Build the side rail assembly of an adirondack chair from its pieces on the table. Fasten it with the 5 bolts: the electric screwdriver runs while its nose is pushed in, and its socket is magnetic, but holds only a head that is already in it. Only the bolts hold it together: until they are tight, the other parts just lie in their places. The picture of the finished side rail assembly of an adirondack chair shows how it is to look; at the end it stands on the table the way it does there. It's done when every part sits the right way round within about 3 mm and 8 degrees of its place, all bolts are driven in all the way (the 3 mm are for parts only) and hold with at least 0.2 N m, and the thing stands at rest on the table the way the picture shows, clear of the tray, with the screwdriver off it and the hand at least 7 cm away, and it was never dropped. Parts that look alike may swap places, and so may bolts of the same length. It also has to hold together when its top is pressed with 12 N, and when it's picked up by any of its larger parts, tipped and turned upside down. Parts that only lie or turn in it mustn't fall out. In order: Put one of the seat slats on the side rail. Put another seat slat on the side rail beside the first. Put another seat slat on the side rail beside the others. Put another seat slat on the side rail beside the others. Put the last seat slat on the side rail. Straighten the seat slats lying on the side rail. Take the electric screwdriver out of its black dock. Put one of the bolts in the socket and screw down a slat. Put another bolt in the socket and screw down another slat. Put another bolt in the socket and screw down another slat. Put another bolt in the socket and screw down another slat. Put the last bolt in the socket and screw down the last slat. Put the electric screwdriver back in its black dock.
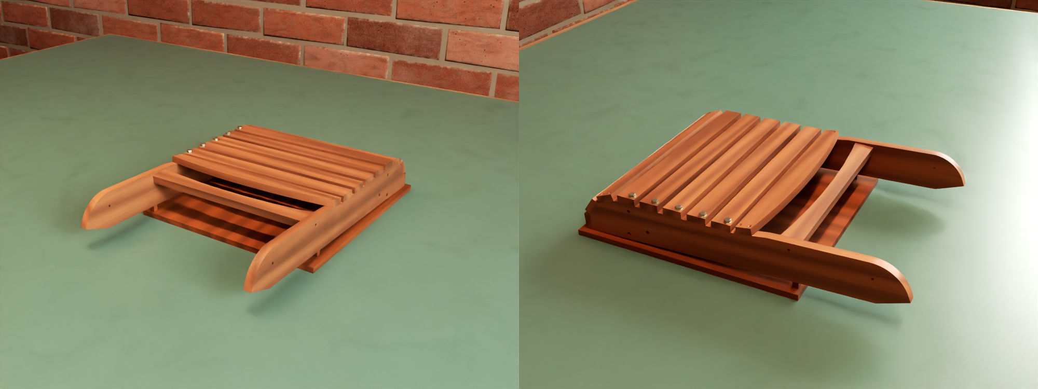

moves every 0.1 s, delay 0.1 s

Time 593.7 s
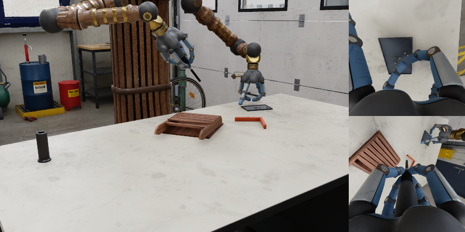C515 R514547660555576535583454469022t500479678i521499678m500521679r479500679e371500654 L609614748500600499419500559008t500514663i646500658m500487663r354500658e608548853

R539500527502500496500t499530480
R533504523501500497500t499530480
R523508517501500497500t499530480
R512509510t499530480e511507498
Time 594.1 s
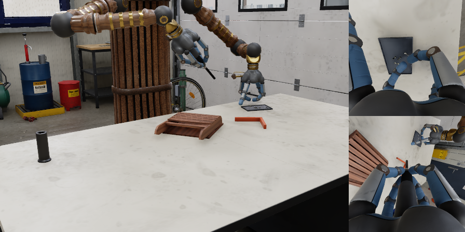C515 R531548671559572538581451468022t500479678i521499678m500521679r479500679e384504649 L609614748500600499419501559008t500514663i646500658m500487663r354500658e608549853

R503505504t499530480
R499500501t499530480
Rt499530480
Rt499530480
